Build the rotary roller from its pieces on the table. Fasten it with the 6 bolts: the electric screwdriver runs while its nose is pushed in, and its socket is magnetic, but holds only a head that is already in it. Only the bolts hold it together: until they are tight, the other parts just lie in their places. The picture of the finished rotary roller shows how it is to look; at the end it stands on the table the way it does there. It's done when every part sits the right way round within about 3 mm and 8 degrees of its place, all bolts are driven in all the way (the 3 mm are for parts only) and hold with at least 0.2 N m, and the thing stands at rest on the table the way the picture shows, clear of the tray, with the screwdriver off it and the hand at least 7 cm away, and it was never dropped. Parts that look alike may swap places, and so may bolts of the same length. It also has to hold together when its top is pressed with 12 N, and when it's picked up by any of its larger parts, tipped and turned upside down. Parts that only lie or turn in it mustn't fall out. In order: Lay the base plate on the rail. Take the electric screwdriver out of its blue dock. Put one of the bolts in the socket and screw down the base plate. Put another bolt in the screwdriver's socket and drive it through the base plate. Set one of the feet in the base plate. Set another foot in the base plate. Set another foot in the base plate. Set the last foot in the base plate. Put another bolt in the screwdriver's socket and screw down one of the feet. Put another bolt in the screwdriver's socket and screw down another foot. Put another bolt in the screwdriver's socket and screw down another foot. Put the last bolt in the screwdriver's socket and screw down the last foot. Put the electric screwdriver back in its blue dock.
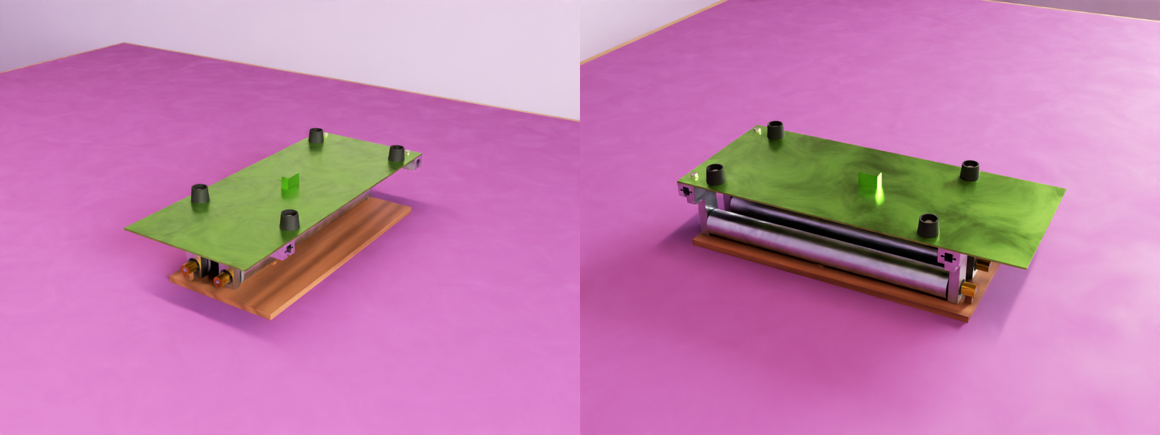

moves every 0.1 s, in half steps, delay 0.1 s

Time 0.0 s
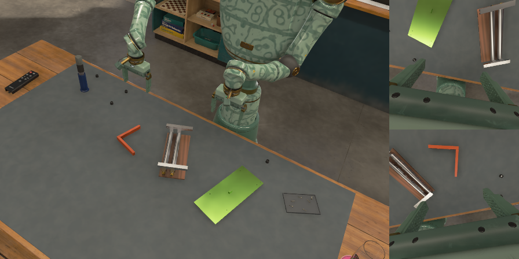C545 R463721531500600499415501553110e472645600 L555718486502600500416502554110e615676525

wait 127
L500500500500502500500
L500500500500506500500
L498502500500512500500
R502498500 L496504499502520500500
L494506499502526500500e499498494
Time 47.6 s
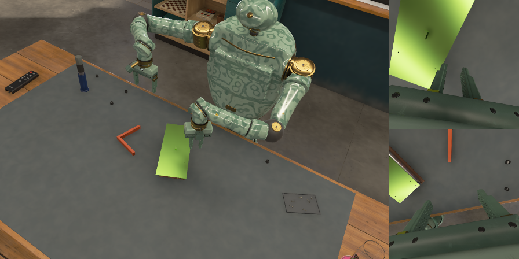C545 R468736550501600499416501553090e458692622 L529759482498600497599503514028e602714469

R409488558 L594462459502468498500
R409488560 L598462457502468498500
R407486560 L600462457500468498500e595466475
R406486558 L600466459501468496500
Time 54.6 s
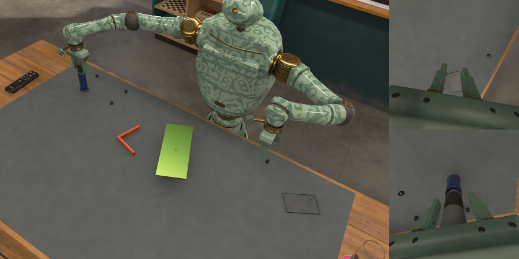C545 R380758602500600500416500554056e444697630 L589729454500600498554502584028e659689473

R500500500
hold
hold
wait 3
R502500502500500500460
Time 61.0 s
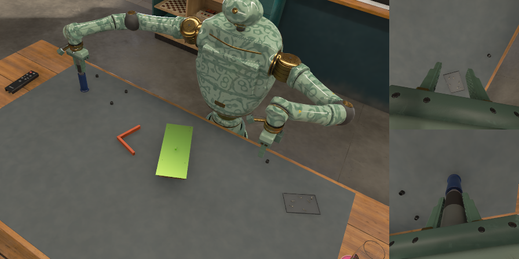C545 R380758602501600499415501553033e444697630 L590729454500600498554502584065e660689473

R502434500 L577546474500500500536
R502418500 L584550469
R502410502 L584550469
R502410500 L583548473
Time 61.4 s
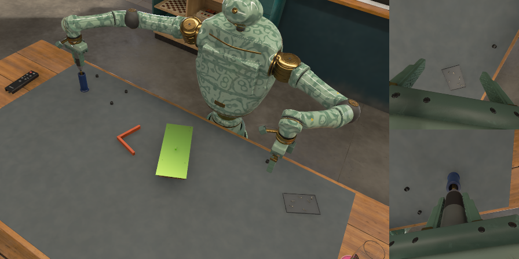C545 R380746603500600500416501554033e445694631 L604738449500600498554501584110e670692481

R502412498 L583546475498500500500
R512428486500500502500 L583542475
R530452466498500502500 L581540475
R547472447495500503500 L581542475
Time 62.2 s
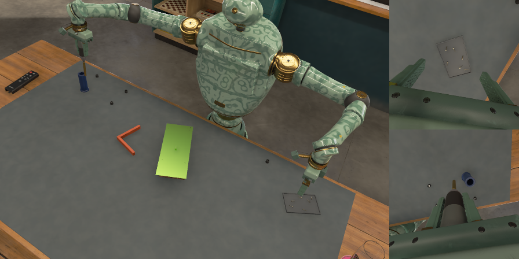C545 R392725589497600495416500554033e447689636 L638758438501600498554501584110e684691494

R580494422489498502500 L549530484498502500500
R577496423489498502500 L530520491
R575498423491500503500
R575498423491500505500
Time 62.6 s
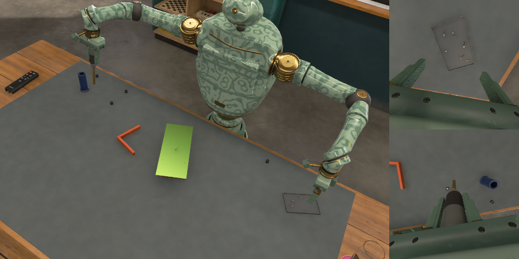C545 R408724573493599489415500553033e448688639 L649765434501600498555502583110e685691496

R578498421489500504500
R578498421489498502500 L500500500
R580500422491498503500
R582498420491500503500
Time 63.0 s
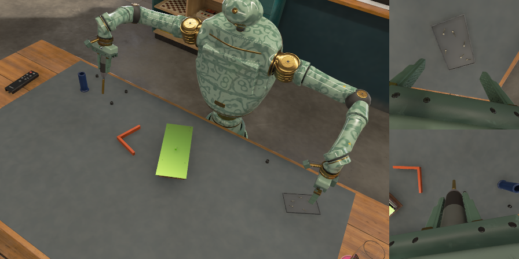C545 R424724557489598483416500554033e446690634 L649765434501600497555502583110e685691496

R582496418491500505500e481514442
R580494418491500505500
R578490421491500505500
R567490436491500503500
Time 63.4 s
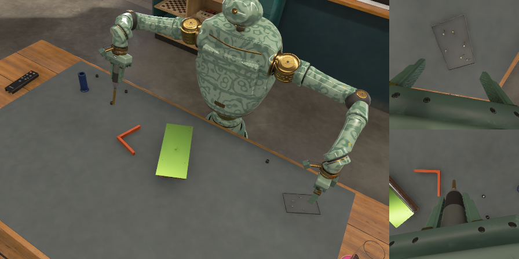C545 R440724540486596478416500554033e442693622 L649765434501600497555502583110e685691496

R552492454493498503500
R531494473
R514496490498500500500
R504496499
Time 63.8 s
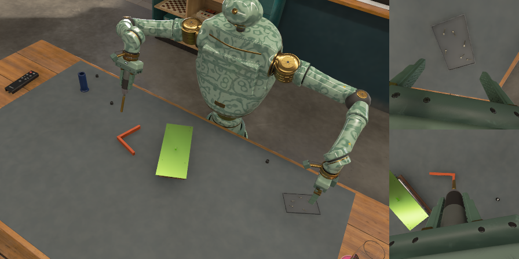C545 R451723530484595474415501553033e440695611 L649765434501600497555502583110e685691496

hold
hold
hold
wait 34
L501504504500506500460
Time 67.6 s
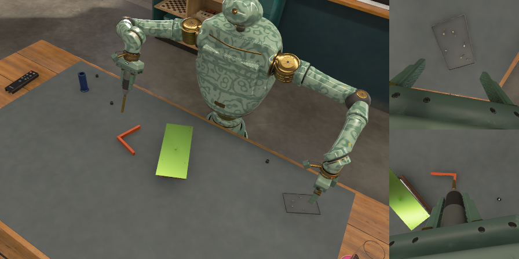C545 R452723529484595473416501553033e440695611 L649765434501600497555502583110e685691496

L504522513500524500460
L508542524500546500460
L513558532500562500460
L513562534500566502460
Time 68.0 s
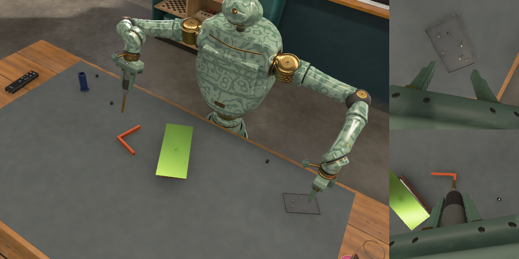C545 R452723529485595473416501553033e440695611 L650769437501600498568501573070e685691497

L511556530502556502460
L509548520500536500475
L502548512500516500500
L501544508
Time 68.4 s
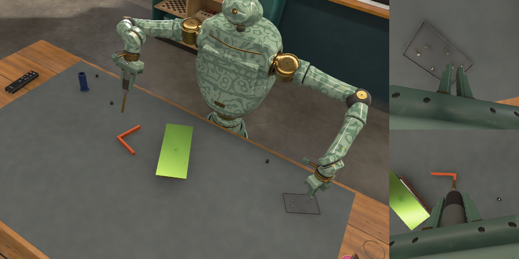C545 R452722529484595473416501553033e440695611 L652781443499600498591502542007e686691497

L499524504
hold
hold
hold
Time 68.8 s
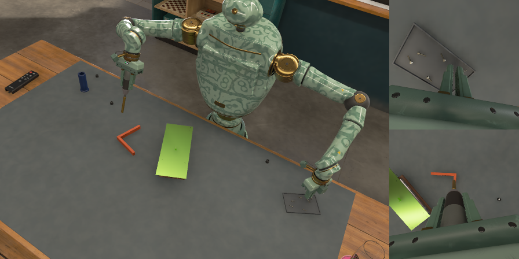C545 R452722529484595473416501554033e440695611 L652787444499600499592501540007e685693496

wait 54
L502500500
L503502496
L503504492
L503504492
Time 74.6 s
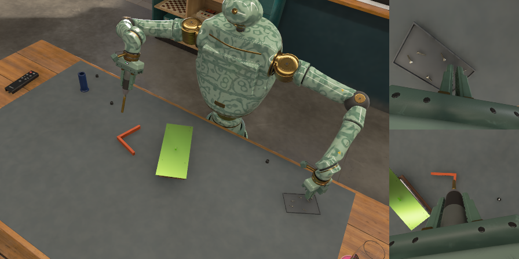C545 R452722529484595473416501553033e440695611 L652787444499600498592502540007e685693496

L503504494
L503506496
L503506496
L502508498
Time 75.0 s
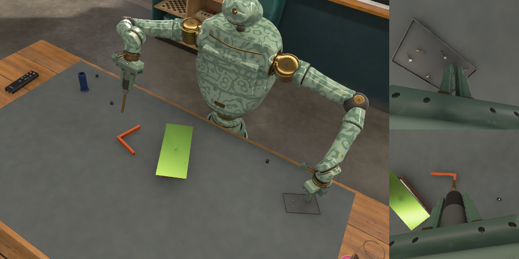C545 R452722529484595473416501553033e440695611 L653789443499600499592502540007e684694495

L500508500
L500508502
L500508502
L500510502
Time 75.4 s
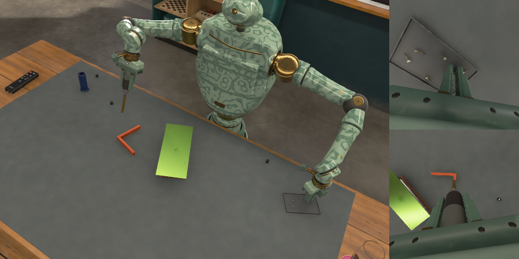C545 R452723529484595473416501553033e440695611 L653790442499600499592502540007e684695495

L500508500
L500500500
hold
hold
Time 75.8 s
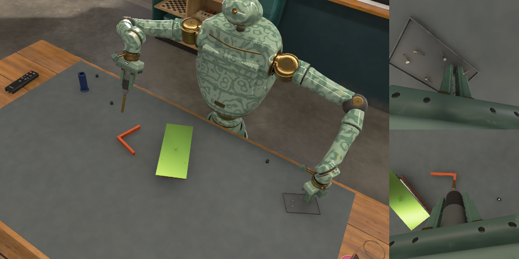C545 R452723529484595473416501553033e440695611 L653791442499600499592501540007e683696494

hold
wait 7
L502500500500502500493
hold
hold
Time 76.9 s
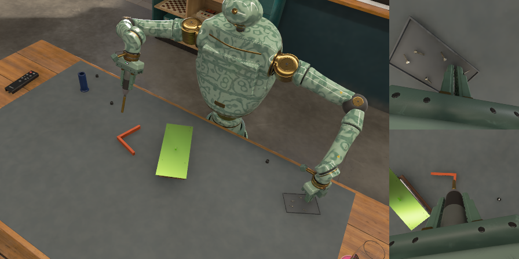C545 R452723529484595473416501554033e440695611 L653791442499600498592502539002e683696494

hold
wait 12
L500492500
L500480500
L491472503500492502500
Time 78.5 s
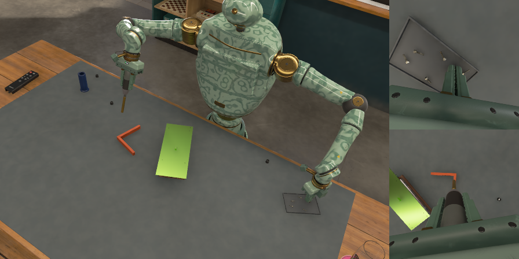C545 R452723529484595473416501553033e440695611 L653791442499600499592501539002e684695494

L476472508502480502500
L453474515507460505500
L425474522513438510500
L407474525516422511500
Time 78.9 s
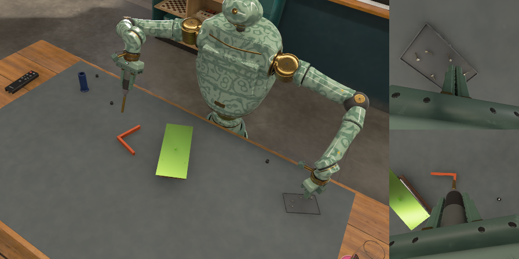C545 R452722529484595473416501554033e440695611 L648785444497600500585502553002e684694495

L399474524519416509500
L399476526523414508500
L400472528525414508500
R513496494498500498500 L398470532528412504500
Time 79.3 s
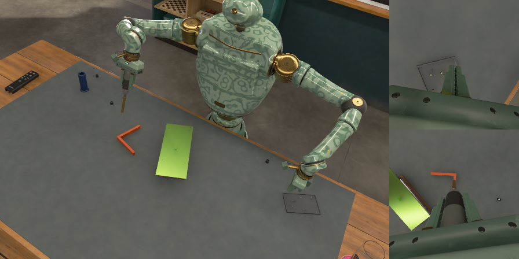C545 R452723529484595473416501554033e440695610 L627780448488599508541498591002e681696491

R533492483497500491500 L400470532530414503500
R555488472498500486500 L400472530532414501500
R571486463497500481500 L407474525535416500500
R575486460495500479500 L411476526537418498500e468508473
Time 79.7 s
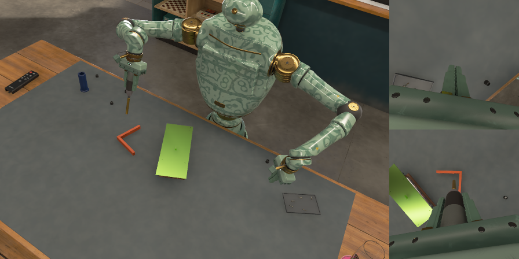C545 R458721526490596472416506554033e440694606 L606774453477596517481478596002e676700487

R575488460495498479500 L410476530539418496500
R575488460497498479500 L411476534541418495500
R575486460497500479500 L416480533544422493500
R578484458497500479500 L414480533546422491500
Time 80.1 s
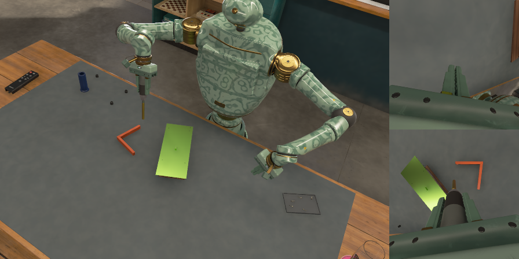C545 R473719518504595470417520553033e440694595 L588769458467591527432458560002e669702481

R575486460495500479500e511510445 L411478536548426490500
R575490462496500477500 L406476540551426488500
R573492461498498477500 L408478542553428486500
R573490459497498479500 L411478538553430486500e455502477
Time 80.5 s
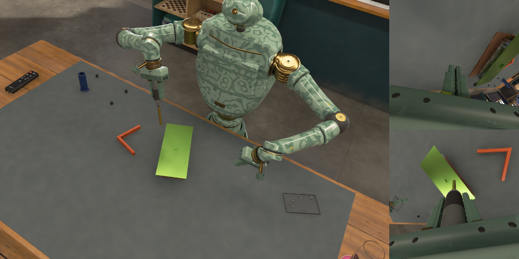C545 R489717509518593469422533553033e443695584 L571766466457583536411454500002e661705476

R575490460497500479500 L411478536555432485500
R573490459497500479500 L413478535555436483500
R574492457498500477500e527522448 L420482534551444484500
R570498459497500479500 L434486530543456487500
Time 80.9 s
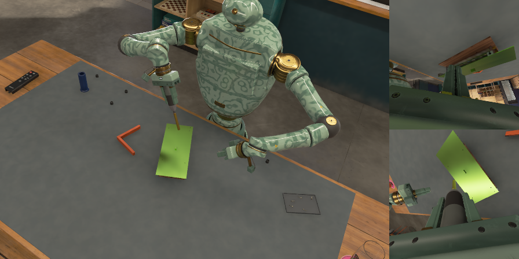C545 R504715500532589468427545552033e447697572 L552762475446573543421475444002e650706471

R565506464497500481500 L451490525532468491500
R553514470498500486500 L471494516519480493500
R543522475 L487496506509490497500
R532530479 L498498502
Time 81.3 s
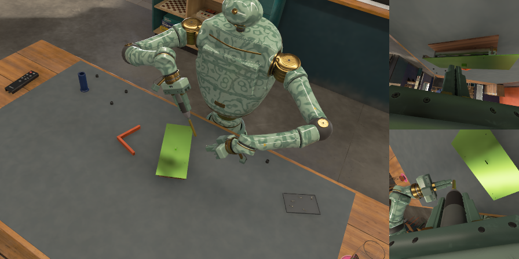C545 R517716492543584467433554551033e453702563 L542760480441566546437498423002e643706468

R527536484
R518528489
R507514495
hold
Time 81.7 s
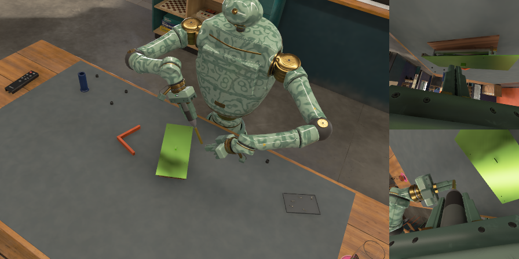C545 R523723488544584467434555551033e456706559 L541760480440566546438499422002e643706468

R499498504
hold
hold
hold
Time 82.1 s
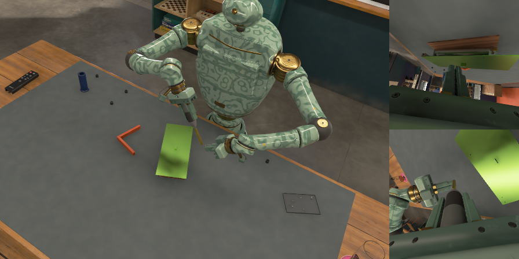C545 R523723488544584467434555551033e456707560 L541760480440566546438498422002e643706468

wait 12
R504498503
R509502508
R516506511e504514499
R516508511
R513508508
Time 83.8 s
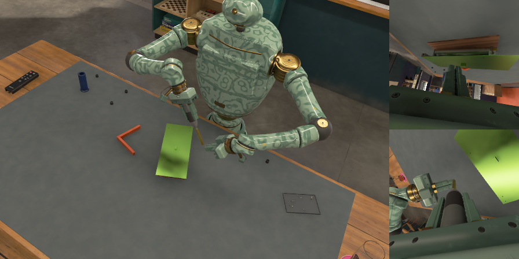C545 R525724489544584467434555551033e457708559 L541760480440566546438498422002e643706468

R507506505
R506504503
hold
hold
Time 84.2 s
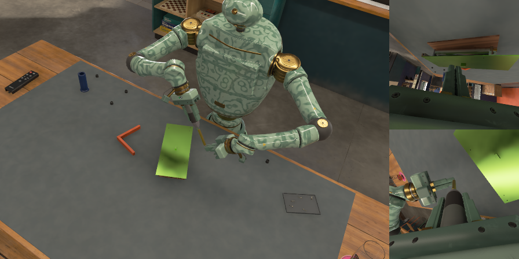C545 R527726490544584467434555551033e457710559 L541760480440566546438498422002e643706468

hold
R500498502 L500496502
hold
hold
hold
